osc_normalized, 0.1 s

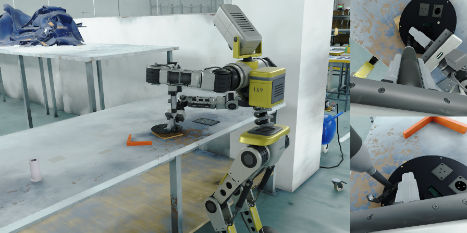R 471 98 43, -14 81 -57, 98 17 0, 0. L 435 86 177, 0 -1 -100, 53 -85 1, 30. Base. Camera -794 1528 649, 62 -73 -27, -77 -64 -3

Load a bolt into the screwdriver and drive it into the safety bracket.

[0.000, 0.000, 0.000, 0.000, 0.000, 0.000, 1.00, -0.007, 0.002, -0.002, 0.000, 0.000, 0.000, 0.63, 0.000, 0.000, 0.000]
